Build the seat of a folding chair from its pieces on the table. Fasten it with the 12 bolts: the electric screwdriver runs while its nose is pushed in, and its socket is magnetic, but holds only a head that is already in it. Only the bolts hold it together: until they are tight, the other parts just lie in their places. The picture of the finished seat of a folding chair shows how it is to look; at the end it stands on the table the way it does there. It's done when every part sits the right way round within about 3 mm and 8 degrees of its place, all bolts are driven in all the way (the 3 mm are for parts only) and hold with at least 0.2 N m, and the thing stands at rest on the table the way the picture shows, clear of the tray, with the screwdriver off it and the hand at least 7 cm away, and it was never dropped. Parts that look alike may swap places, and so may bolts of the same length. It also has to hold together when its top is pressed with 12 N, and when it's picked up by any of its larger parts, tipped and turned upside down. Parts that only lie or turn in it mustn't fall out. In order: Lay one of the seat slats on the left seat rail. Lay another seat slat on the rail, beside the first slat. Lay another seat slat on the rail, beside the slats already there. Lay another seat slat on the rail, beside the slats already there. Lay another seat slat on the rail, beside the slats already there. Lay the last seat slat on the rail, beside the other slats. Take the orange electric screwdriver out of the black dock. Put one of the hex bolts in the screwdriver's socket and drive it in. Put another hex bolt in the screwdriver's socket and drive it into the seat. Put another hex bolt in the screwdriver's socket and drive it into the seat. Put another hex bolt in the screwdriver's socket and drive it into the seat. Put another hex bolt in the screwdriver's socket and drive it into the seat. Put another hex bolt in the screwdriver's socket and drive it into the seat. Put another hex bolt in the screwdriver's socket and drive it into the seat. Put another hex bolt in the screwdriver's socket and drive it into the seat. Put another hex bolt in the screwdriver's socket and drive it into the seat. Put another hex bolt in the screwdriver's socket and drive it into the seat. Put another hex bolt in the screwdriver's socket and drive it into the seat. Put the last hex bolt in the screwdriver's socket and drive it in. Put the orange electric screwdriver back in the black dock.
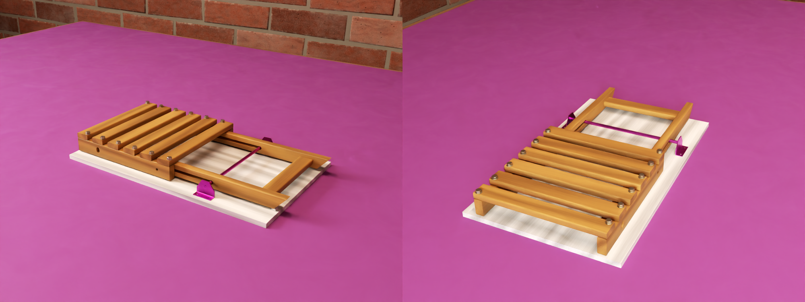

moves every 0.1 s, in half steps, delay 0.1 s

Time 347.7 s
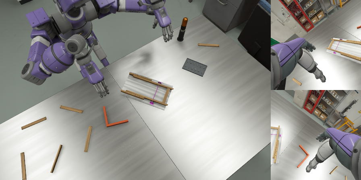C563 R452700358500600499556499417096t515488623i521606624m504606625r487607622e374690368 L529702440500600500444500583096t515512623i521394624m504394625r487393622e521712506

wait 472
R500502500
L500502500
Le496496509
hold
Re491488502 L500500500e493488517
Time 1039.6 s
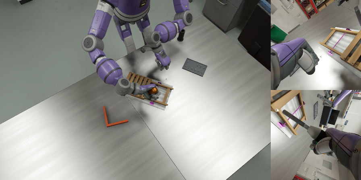C563 R526739353566545440564507576000t535562603i520536570m505535569r491532564e436700419 L534756415500600500428500569000t521456580i518453624m507457574r490460566e569720485

hold
hold
Rm500510489
hold
hold
hold
hold
Rr499511487
Rm499510489
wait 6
Lt500499504i499495502
Rm500511489 Lt499503522i497478504
Lt496524541i497463504
Lt495548538i498455500
Lt496551519i500460495
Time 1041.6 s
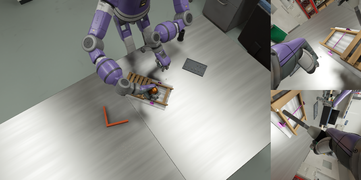C563 R526739353566545440564507576000t535562603i520536570m505535569r491532564e436700419 L534756415500600500428500569026t517478622i515418629m507457574r490460566e569720485

Lt499530502
Rm501510489 Lt499514497
hold
hold
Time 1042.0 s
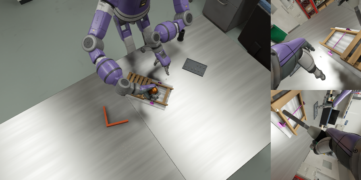C563 R526739353566545440564507576000t535562603i520536570m506535569r491532564e436700419 L534756415500600500428500569068t515510624i515398625m507457574r490460566e569720485

Lt500494501i500503500
Lt501489501i500508500
Lt500487501i500510500
Rm500510489 Lt500489498i500507499
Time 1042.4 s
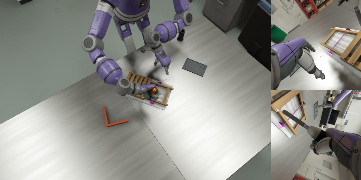C563 R526739353566545440564507576000t535562603i520536570m506535569r491532564e436700419 L534756415500600500428500569052t515500624i515408626m507457574r490460566e569720485

Lt500489492i500509490
Lt500487483i500512483
Lt501490485i501510484
Lt500491490i501509491
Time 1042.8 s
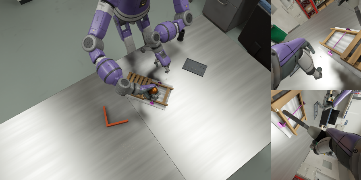C563 R526739353566545440564507576000t535562603i520536570m506535569r491532564e436700419 L534756415500600500428500569030t516484608i516422609m507457574r490460566e569720485

Lt501490497i501510498
Lt500497499i500503499
Rm499510489 Lt500492497i501507497m500500498r500500498
Lt501486495i502513494m500500497r500500497
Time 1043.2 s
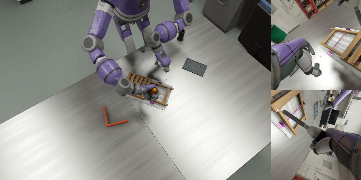C563 R526739353566545440564507576000t535562603i520536570m506535569r491532564e436700419 L534756415500600500428500569019t516477606i517429607m507457574r490460565e569720485

Lt502482494i503516493m500500497r500500497
Lt502485495i502513495m500500497r500500497
Lt500509504i498491505m500500502r500500503
Rm500510489 Li498488506m500500502
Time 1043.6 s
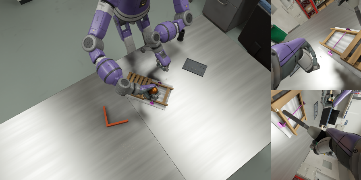C563 R526739353566545440564507576000t535562603i520536570m505535569r491532564e436700419 L534756415500600500428500569000t518462602i519443602m507457571r490460562e569720485

Li498488506
Li499496502m500500502
hold
hold
hold
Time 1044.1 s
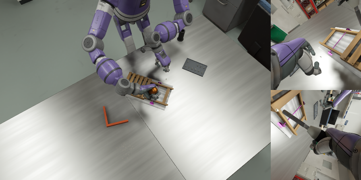C563 R526739353566545440564507576000t535562603i520536570m505535569r491532564e436700419 L534756415500600500428500569015t517475606i517432608m507457574r490460566e569720485

hold
L502502498500504500500t500499500i500501500
L507506495498508500500
Rm501510489 L514514488496514499500t500498500
L526524481494524499500t500497499i500503499m500500499r500500499
L533532474494530499500t500496498i501504498m500500497r500500497
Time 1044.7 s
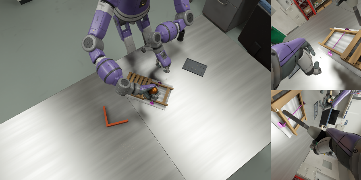C563 R526739353566545440564507576000t535562603i520536570m506535569r491532564e436700419 L536758414501600498433502574014t517473606i517433608m507457574r490460566e573720487

L537540475492532500500t500496498i501504498
L530542479492528500500t500497499m500500497r500500497
L523540486494520501500t500498500i500502500m500500497r500500497
L512532492498512500500t500498500i500502500m500500497r500500497
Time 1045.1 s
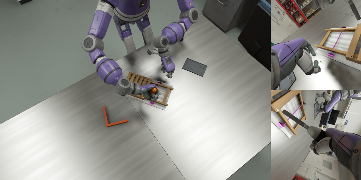C563 R526739353566545440564507576000t535562603i520536570m506535569r491532564e436700419 L543766409500600494450506586007t517469605i518437606m507457570r490460562e580720491

Rm500510489 L507524497498506500500t500498500i500503500m500500497r500500497
L502514498t500498500i500503500m500500497r500499497
L502508500t500498500i500503500m500500497r500499497
Lt500497500m500500497
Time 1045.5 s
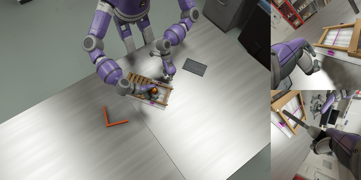C563 R526739353566545440564507576000t535562603i520536570m506535569r491532564e436700419 L544770408500600492453507588003t517466605i518440606m507457566r490459558e580720492

Lt500502502i499498502m500501507r500501508
Rm499510488 Lm499500509r500501509
hold
Li500499500m500499503
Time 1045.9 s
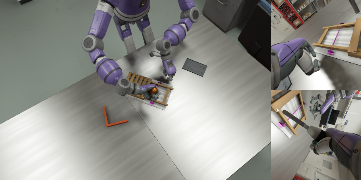C563 R526739353566545440564507576000t535562603i520536570m505535569r491532564e436700419 L544770408500600492453507588004t517467606i518439608m506457572r490460565e580720492

hold
hold
hold
Rm500510489
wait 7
Rm501510489r499511486
hold
hold
hold
